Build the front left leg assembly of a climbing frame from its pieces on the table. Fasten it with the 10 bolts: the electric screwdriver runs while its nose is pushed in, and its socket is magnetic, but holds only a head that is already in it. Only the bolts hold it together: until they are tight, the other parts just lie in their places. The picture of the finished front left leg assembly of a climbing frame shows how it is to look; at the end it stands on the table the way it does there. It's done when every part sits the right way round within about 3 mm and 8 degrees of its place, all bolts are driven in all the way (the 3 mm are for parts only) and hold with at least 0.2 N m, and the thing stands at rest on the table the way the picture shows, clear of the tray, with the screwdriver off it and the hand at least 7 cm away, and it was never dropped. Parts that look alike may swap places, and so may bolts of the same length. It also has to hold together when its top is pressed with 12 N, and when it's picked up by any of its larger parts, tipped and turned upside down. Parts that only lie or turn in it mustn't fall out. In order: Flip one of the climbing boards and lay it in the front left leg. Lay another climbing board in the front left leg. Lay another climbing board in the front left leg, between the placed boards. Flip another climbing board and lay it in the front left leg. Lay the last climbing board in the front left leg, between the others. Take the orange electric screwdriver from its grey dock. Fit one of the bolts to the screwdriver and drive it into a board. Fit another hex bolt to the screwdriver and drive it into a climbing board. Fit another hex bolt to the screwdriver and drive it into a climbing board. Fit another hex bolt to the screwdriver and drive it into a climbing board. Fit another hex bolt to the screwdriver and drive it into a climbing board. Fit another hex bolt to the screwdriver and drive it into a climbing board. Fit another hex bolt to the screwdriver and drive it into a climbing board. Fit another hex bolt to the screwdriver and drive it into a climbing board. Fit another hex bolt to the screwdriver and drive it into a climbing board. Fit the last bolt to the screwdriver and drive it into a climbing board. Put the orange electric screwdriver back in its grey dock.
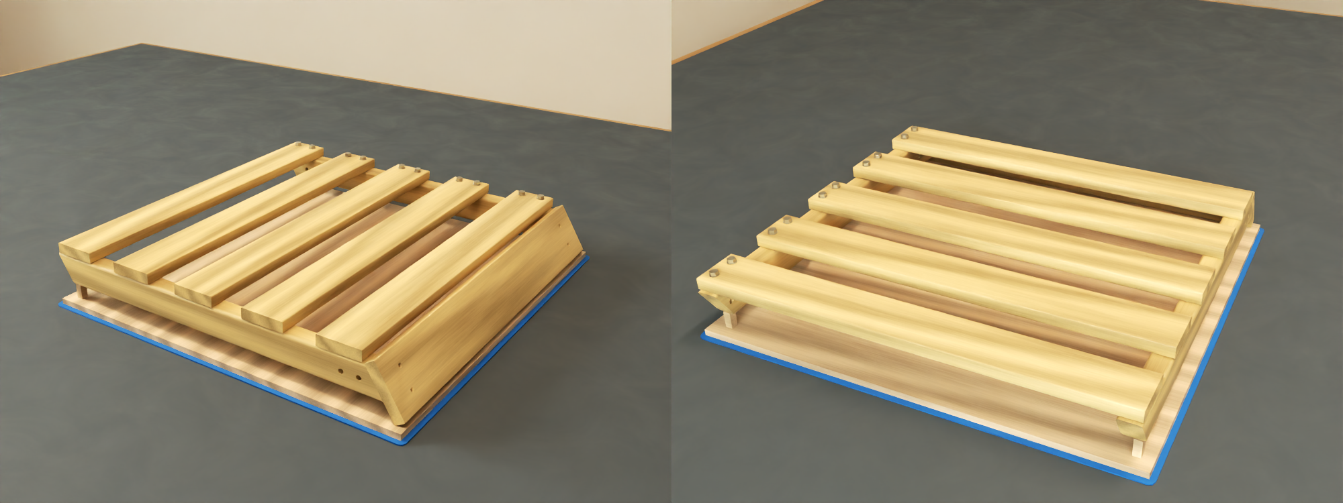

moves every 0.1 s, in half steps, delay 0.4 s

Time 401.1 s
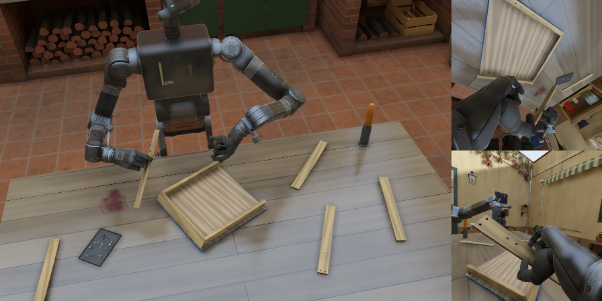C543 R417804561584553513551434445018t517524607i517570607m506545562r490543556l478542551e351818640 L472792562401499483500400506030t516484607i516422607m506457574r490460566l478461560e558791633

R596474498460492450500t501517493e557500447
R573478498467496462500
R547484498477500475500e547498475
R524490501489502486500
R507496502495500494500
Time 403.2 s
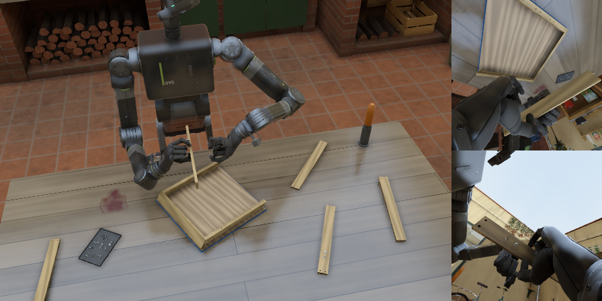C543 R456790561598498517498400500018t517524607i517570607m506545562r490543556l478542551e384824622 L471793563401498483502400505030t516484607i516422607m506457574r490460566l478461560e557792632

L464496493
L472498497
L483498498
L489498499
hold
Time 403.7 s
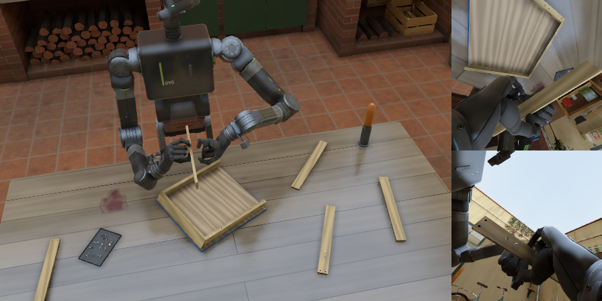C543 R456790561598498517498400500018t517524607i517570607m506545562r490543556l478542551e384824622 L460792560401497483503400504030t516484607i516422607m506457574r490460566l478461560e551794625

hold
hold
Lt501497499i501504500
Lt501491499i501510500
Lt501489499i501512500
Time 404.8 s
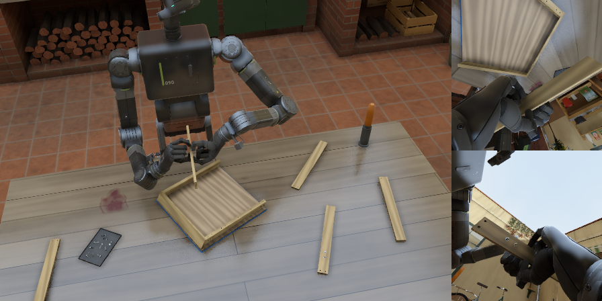C543 R456790561598498517498400500018t516524607i517570607m506545562r490543556l478542551e384824622 L456792559401497483502400504018t517476607i517430608m506457574r490460566l478461560e548795623

Lt501494498i501507498m500500498r500499498
Lt500493498i501508498
Lt500492497i501509497m500500498l500500499
Lr500499499
Lt501491497i502510496r500499498l500500499
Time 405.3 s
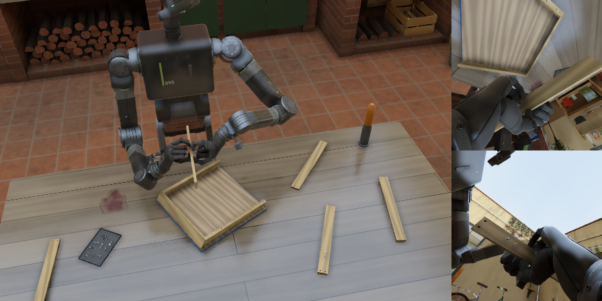C543 R456790561598498517498400500018t516524607i517570607m506545562r490543556l478542551e385824622 L456792559401497483502400504017t517475606i517429607m506457570r490460562l478460556e548795623

Lt501490497i502511496m500499499
Ll500500499
Rt501512496i502488496 Lt501489496i502512495m500499499
Rt500504499i500496499 Lt501488496m500500499r500500499
Rt500499500i500501500 Lt501487495i502513494l501499499
Rt500498500 Lm500500499
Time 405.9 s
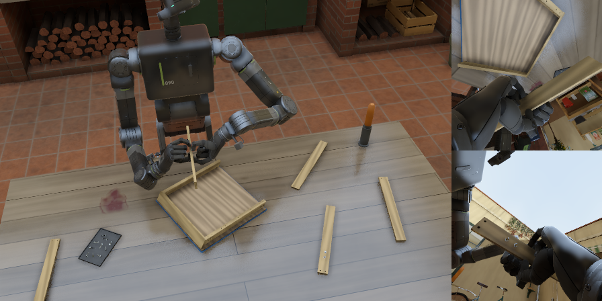C543 R456790561598498517498400500018t516524607i517570607m506545562r490543556l478542551e384824622 L456792559401497483502400504017t517475607i517430608m506456568r490458560l478460555e548795623

Rt500497500i500502500 Lt501486495i501514494m500500499r499499499
Rt500497500i500502500 Li502515494m500500498l500500499
Rt499494500i499506499m500499502r500499502l500500501 Lt501485494i502515493r500499499
Ri499507500m500499507r500498504l501498503 Li503516493r500500499l500500499
Rt500496500i499505500m500498507r501497505l501498505 Lt502483493r500500499
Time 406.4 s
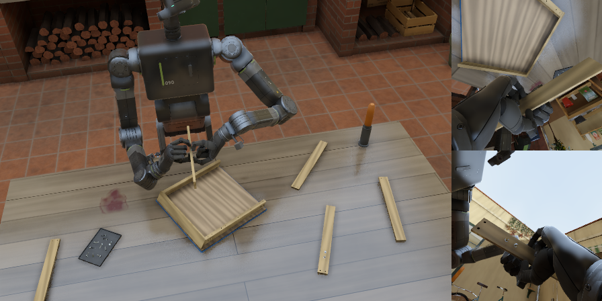C543 R456790561598498517498400500020t516523607i517571608m506545562r490543556l478542551e384824622 L456792559401497483503400504018t517475607i518430608m506456566r490458559l479459553e548795623

Rm500499507r500499506l500499503 Li503517492m500499499r500500499l500499499
Rm500500505l500500502 Lr500499499
Rm500501504r500501503l500500502
Rr500500502
Rr500500502 Lt500482492m500500499r500500499
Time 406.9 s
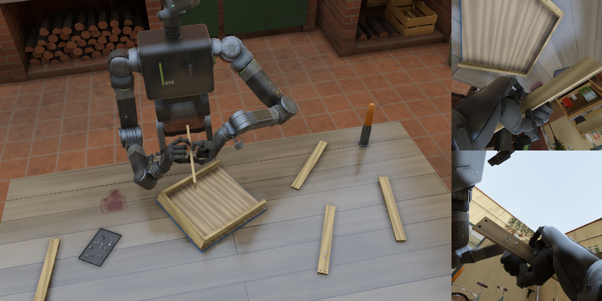C543 R456790561598498517498400500030t515516607i516579607m506543568r490541560l478540554e384824622 L456792559401497483502400504018t517475607i517430608m506456564r490458557l478459552e548795623

Rl500500502
hold
hold
Rl501500501
hold
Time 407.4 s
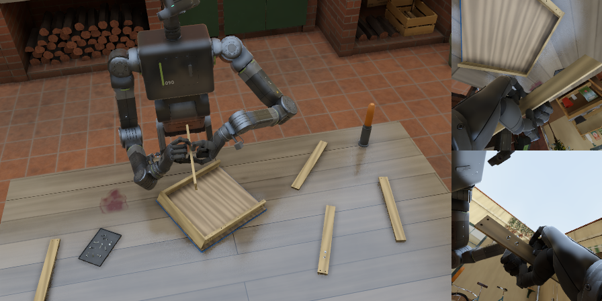C543 R456790561598498517498400500031t515516607i516579607m506544574r490541565l478540557e384824622 L456792559401497483502400504018t518475607i517430608m506455563r490457556l478458551e548795623

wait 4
R497500500
R483500498
R467498493
R442498488504502505500 L497498500497500497500
R423500480506502511500 L497494500493500495500
R413506472514504524500 L495486494484500487500
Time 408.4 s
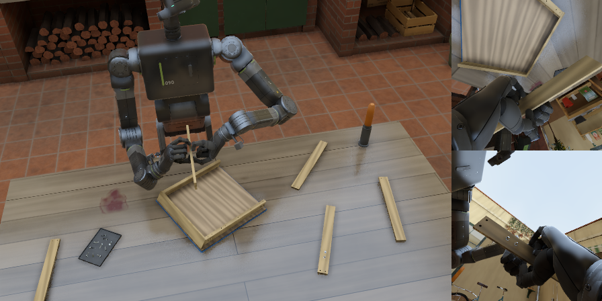C543 R456791561598498517498400500031t515516607i516579607m506544574r490541566l479539559e384824622 L456792559401497483502400504018t517475607i517430608m506455562r490457556l478458551e548795623

R418508465523506535500e403480493 L494476487474500477500
R423512459532512549500 L492464478461504467500
R430514454535518557500 L493460472452508459500
R434514453533526558500 L491464469449512456500
R433514454533530558500 L490472465448514454500
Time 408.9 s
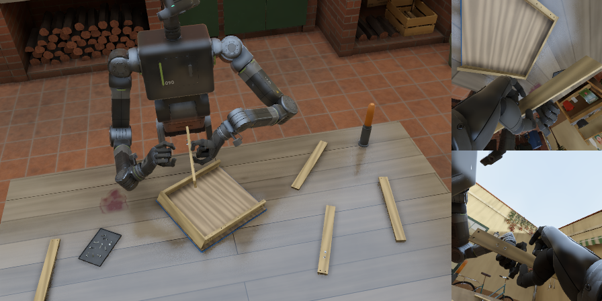C543 R439792556598509515510401493031t515516607i516579607m506544574r490541566l479539559e374823622 L455791558401502483496401512018t517475607i517430608m506455562r490457556l478458551e548794622

R435514457531536555500 L487482462449518456500
R435514457528540554500 L487488459451522455500
R437516456524544555500 L485492456453526453500
R439516456521546552500 L485492456455528457500
R439516456516550549500 L486496457456532458500
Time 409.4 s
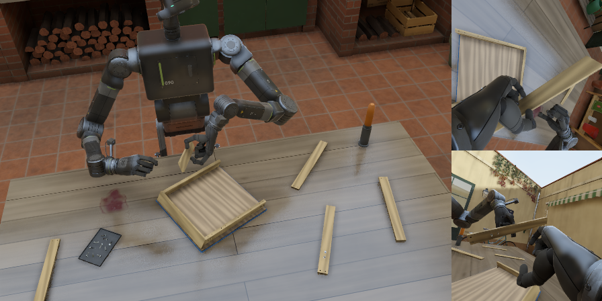C543 R421797543585552506549424458031t515516607i516579607m506544574r490541566l479539559e344811620 L454785550406531486466422553018t517475607i517430608m506455562r490457556l478458551e546785610

R439516456512552547500 L489500460459536458500e491466476
R441516455506556546500e490476485 L492510468461538457500
R440516453501560546500 L494520477462542459500
R443518458497558541500 L494532487465544459500
R448518464495552535500 L495536491467546459500
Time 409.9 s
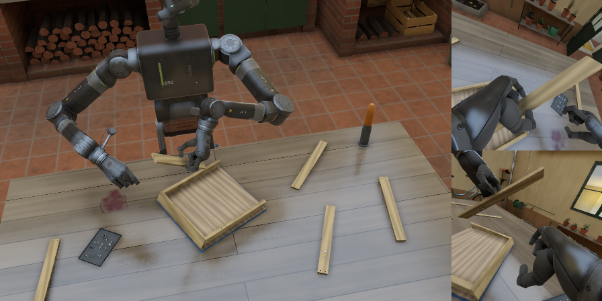C543 R403803532552585491552459425031t515516607i516579607m506544574r490541566l479539559e321787616 L451786537421560490463467587018t517475607i517430608m506455562r490457556l478458551e542777601

R462514474493540526500 L494540492472550458500
R477508488495526517500 L495540491476552460500
R491502495498514510500 L494542492479554461500e497472487
L495544494483554463500
L494544492486556463500
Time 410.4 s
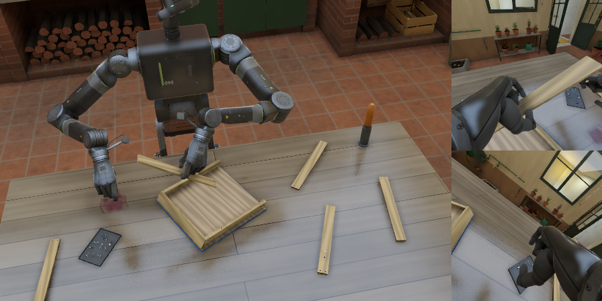C543 R386808521512596475522473406031t515516607i516579607m506544574r490541566l479539559e323788612 L451794531445583494496505600018t517475607i517430608m506455562r490457556l478458551e542772598

L494544492488558463500
L494544492491560463500
L495544491495558465500
L497548493499548470500
L499556496500538477500
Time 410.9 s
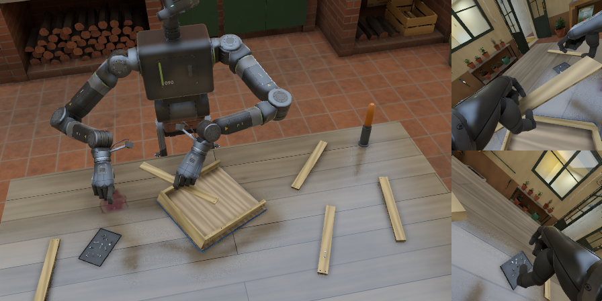C543 R384808520504596472515472405031t515516607i516579607m506544574r490541566l479539559e326791611 L450805527475597499547513587018t517475607i517430608m506455562r490457556l478458551e540766594

L501568502500522487500
L501574504501510494500e483530501
L501572502
L498568501
L500556503
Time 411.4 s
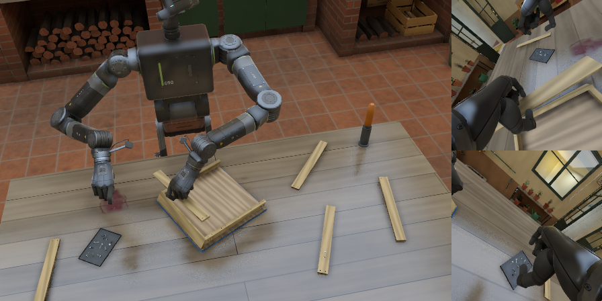C543 R384808520504596472516472405031t515516607i516579607m506544574r490541566l479539559e326791611 L449819525501600502581498559018t517475607i517430608m506455562r490457556l478458551e531762588

L500538503498500501500t500483492
L501518502
hold
hold
hold
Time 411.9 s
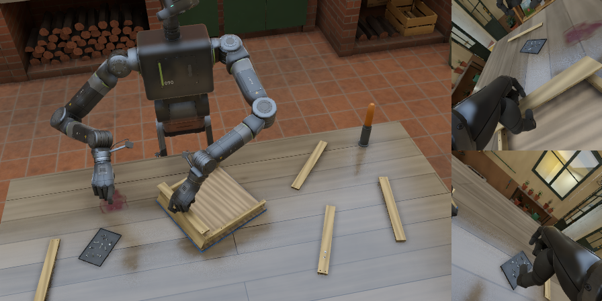C543 R384808520504596472516472405031t515516607i516579607m506544574r490541566l479539559e326791611 L448836525502600502582497557018t517475607i517430608m506455562r490457556l478458551e527771589

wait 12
L503498503
L508502507
L513506510500498500500
L518510513
L519512511500498500500
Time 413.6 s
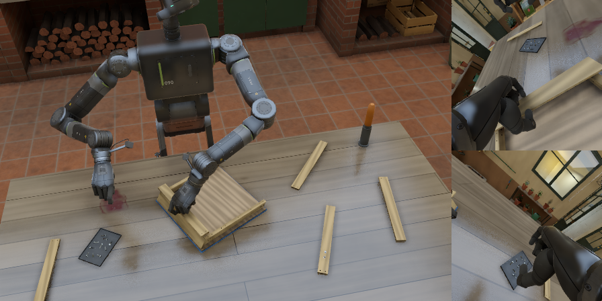C543 R384808520504596472516472405031t515516607i516579607m506544574r490541566l479539559e326791611 L448838525502600502582497557018t516475607i517430608m506455562r490457556l478458551e526773589

L516514507
L509514505
L505510503
L503506503
hold
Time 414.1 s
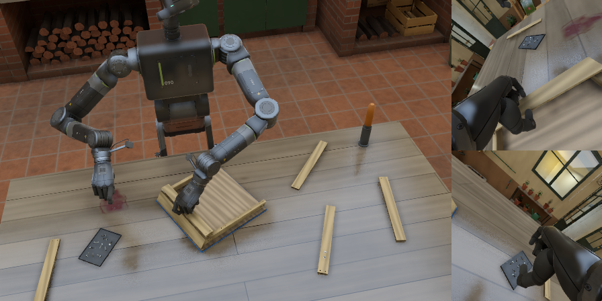C543 R384808520504596472516472405031t515516607i516579607m506544574r490541566l479539559e326791611 L452841527502600502581497558018t516475607i517430608m506455562r490457556l478458551e529774591

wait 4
L501498502
L501500502
L501502502e500496497
hold
L501500502
hold
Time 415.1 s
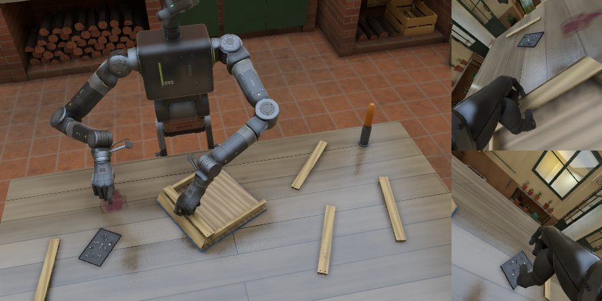C543 R384808520504596472516472405031t515516607i516579607m506544574r490541566l479539559e326791611 L453843527502600502581497558018t516475607i517430608m506455562r490457556l478458551e529775592

hold
Lt501483492
hold
hold
hold
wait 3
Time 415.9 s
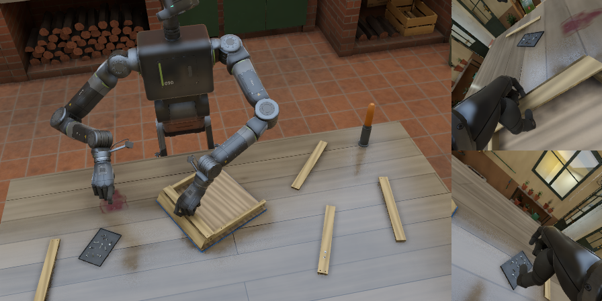C543 R384808520504596472516472405031t515516607i516579607m506544574r490541566l479539559e326791611 L453844527502600502581497558018t516475607i517430608m506455562r490457556l478458551e529775592

hold
hold
hold
hold
hold
hold
hold
hold
hold
L503500503
hold
L504500502t502483493
L504500502
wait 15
L503500503
hold
hold
L505498503
hold
hold
hold
hold
hold
hold
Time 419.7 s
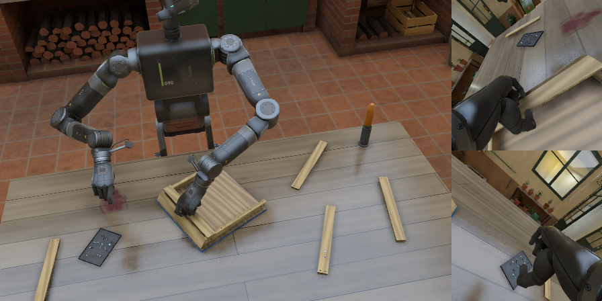C543 R384808520504596472516472405031t515516607i516579607m506544574r490541566l479539559e326791611 L453844528502600502581497558018t517475607i517430608m506455562r490457556l478458551e530775592

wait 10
Lt501489496i502511496
Lt500498499i500502499
Lt500501500i500499500
Lt500502500i500498500
Lt500503500i500497500
Lt499504500i499496500m500501503r500501502l500501501
Lm500501506r500500504l501502505
Lt500502500i500499500r500501504l500501503
L501496502m500500506r500503504l501502503
L501490502t500501500m500500506r500502504l501502503
L501478502r500501505
L501462502l500500502
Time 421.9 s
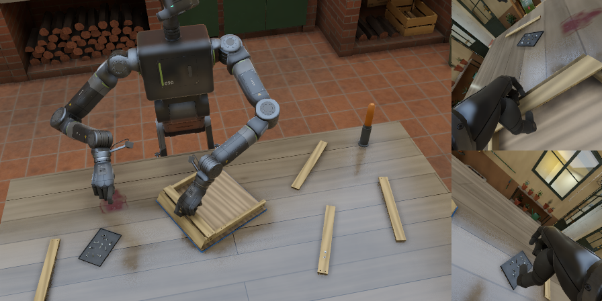C543 R384808520504596472516472405031t515516607i516579607m506544574r490541566l479539559e326791611 L453844527502600502581497558024t516479607i516426608m506456565r490458558l478459553e530775592

L501450502m500500501l500500501
L503444500r500500501l500500501
L503448500l500500501
L503458500
L503474503l500499501
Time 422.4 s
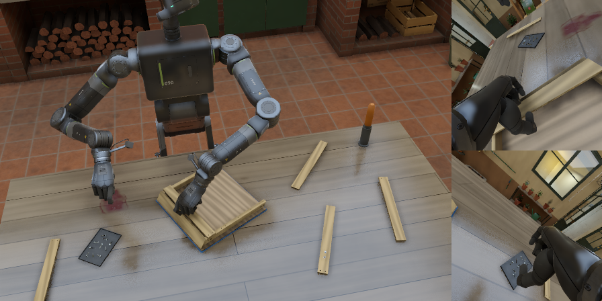C543 R384808520504596472516472405031t515516607i516579607m506544574r490541566l479539559e326791611 L453840527502600502581497558025t516480607i517426608m506456573r490460565l479462558e531773592

hold
hold
hold
hold
hold
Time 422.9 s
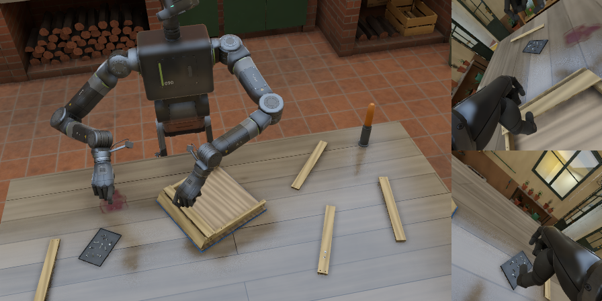C543 R384808520504596472516472405031t515516607i516579607m506544574r490541566l479539559e326791611 L454829527502600502581497558025t516481607i517426608m506456574r490460566l479461559e533768591

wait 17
L500504503
L498514504
L498530507497502500500e494510502
L495546509
L496554511496500498500
L498554510
L499538506
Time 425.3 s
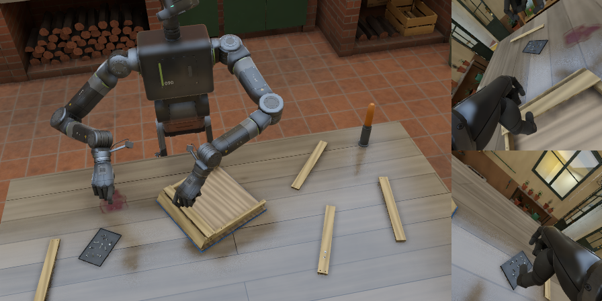C543 R384808520504596472516472405031t515516607i516579607m506544574r490541566l479539559e326791611 L453830527502600502581497558025t516481607i517426608m506456574r490460566l479461560e533769591

L501522504
L501510502
L501502502
hold
hold
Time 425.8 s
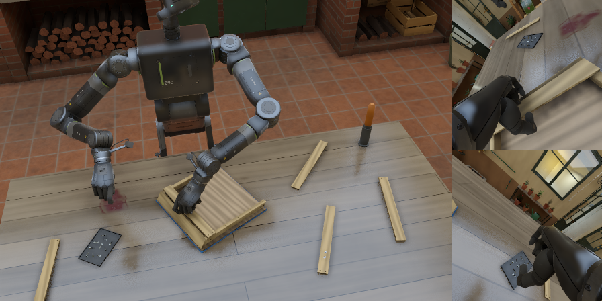C543 R384808520504596472516472405031t515516607i516579607m506544574r490541566l479539559e326791611 L452843529503600500582497558025t516481607i517426608m506456574r490460566l479461560e531774592

Lt500498500i500503500
Lt501492500i500505500
Lt501490500i500505500
Li501505500
Lt500502499i501503499
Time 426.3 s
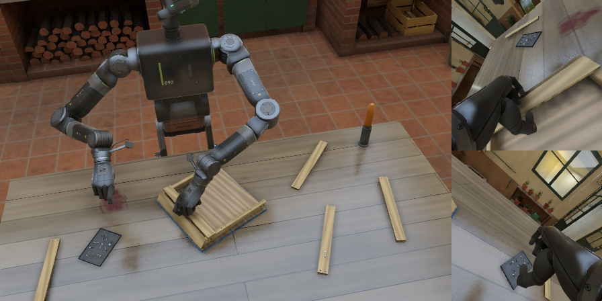C543 R384808520504596472516472405031t515516607i516579607m506544574r490541566l479539559e326790611 L452844529503600500582497558025t516481607i517426608m506456574r490460566l479461560e530775593

Lt501495497i502510496m500500498r500500498l500500498
Lt501488494i503515492m500500497r500500497
Lt501484494i502515493m500500497r500500497l501500497
Lt501482493i502517492m500500497r500500497
Lm500500497r500500497l501499498
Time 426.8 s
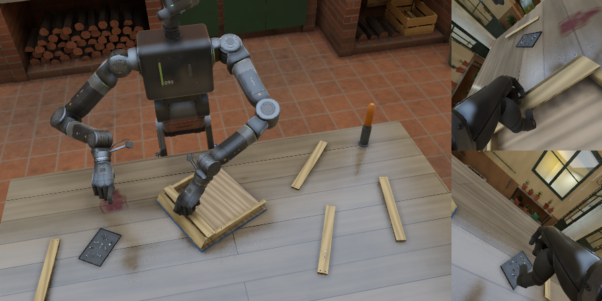C543 R384808520504596472516472405031t515516607i516579607m506544574r490541566l479539560e326790611 L452844529503600500581497558018t517476607i517430608m506456574r490460566l479461560e530775593

Li503517492m500500497r500500497l500500498
Lm500500497r500500497l500500498
Lm500500497l500500498
Lm500500497r500499497l500499498
Lm500500497l500499498
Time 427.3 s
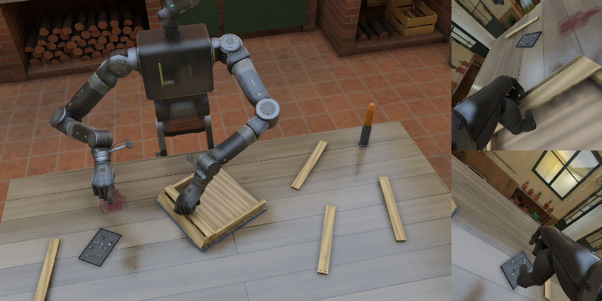C543 R384808520504596472516472405031t515516607i516579607m506544574r490541566l479539560e326790611 L452844529503600500582497558018t517476607i517431607m506456569r490460561l479460556e530775593

Ll500499498
Lm500499498r499499499
Ll500499499
Lr500498499
hold
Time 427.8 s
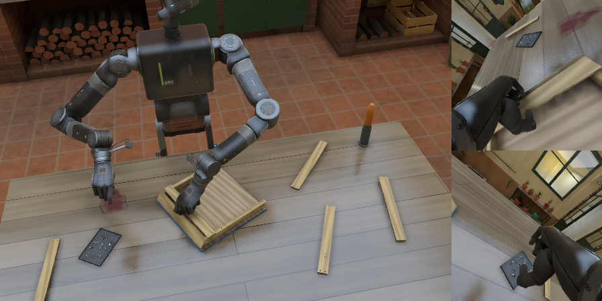C543 R384808520504596472516472405031t515516607i516579607m506544574r490541566l479539560e326790611 L452844529503600500582497558018t517476607i517431607m506456564r490459557l479459552e530775593

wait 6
L500498500
hold
L497498500
L497498500500498500500
hold
hold
hold
hold
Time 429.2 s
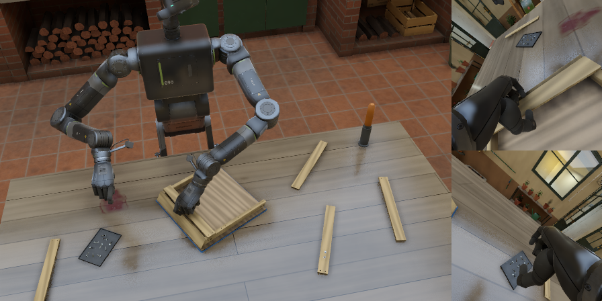C543 R384808520504596472516472405031t515516607i516579607m506544574r490541566l479539560e326790611 L452844529503600500581497558018t517476607i517431607m506455563r490457556l479458551e530775592

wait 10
Lt501486495i503513495
Lt500495499i501505499
Lt500501500i500499500
L501498502t499502500
Lt499503500i499498500
Lt499503500i499496500m500500501
Lt500503500i499496500m500501505r500501502l500502504
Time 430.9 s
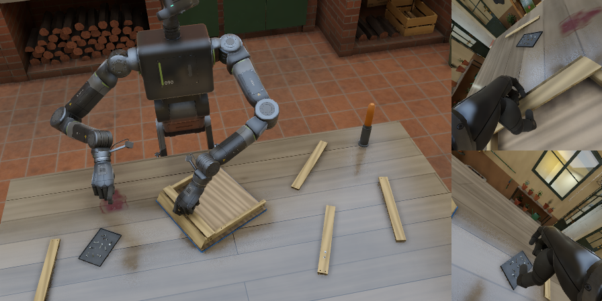C543 R384808520504596472516472405031t515516607i516579607m506544574r490541566l479539560e326790611 L452844529503600500581497559018t517476607i518431608m506455563r490457556l479458551e529775592

Li500497500m500501506r500502506l500501503
Lm500500506r500502504l500502506
Lm500500506r500503504
L501496502m500501505r500502503l500501504
L501490502m500501504r500501503
